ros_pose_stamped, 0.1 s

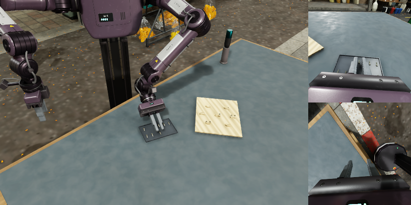R 504 -332 155, 0 0 -100, -100 0 0, 44. L 562 110 26, 85 13 -50, 15 -99 0, 13. Base. Camera 1271 -79 772, -75 18 -64, 24 97 -1
right_pose: {position: {x: 0.5040, y: -0.3316, z: 0.1554}, orientation: {x: -0.707, y: 0.708, z: 0.001, w: 0.001}}
right_gripper: {position: 0.0440}
left_pose: {position: {x: 0.5620, y: 0.1096, z: 0.0263}, orientation: {x: -0.864, y: -0.066, z: -0.498, w: 0.039}}
left_gripper: {position: 0.0130}
base: {forward: 0.0000, left: 0.0000, turn_left: 0.000}

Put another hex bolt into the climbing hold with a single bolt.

right_pose: {position: {x: 0.5041, y: -0.3317, z: 0.1554}, orientation: {x: -0.707, y: 0.708, z: 0.001, w: 0.001}}
left_pose: {position: {x: 0.5622, y: 0.1100, z: 0.0235}, orientation: {x: -0.864, y: -0.066, z: -0.498, w: 0.039}}
